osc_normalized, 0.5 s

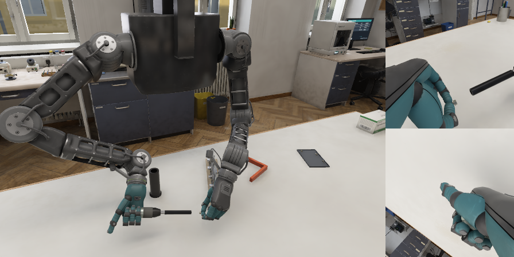R 392 -291 123, 96 -23 17, 13 -20 -97, 0, tips 65 96 80, 22 33 65, 5 31 59, -12 31 63. L 394 -58 65, -17 -49 -86, -92 38 -3, 0, tips 18 -39 107, 19 -53 108, 6 -44 67, -10 -41 61. Base. Camera 903 -335 685, -80 37 -46, 42 91 1

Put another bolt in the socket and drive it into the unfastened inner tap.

[0.000, 0.000, 0.000, 0.000, 0.000, 0.000, 1.00, 0.000, 0.000, 0.000, 0.000, 0.000, 0.000, 0.000, 0.000, 0.000, 0.000, 0.000, 0.000, -0.010, -0.027, 0.005, 0.000, 0.000, 0.000, 1.00, 0.000, 0.000, 0.000, 0.000, 0.000, 0.000, 0.000, 0.000, 0.000, 0.000, 0.000, 0.000, 0.000, 0.000, 0.000]
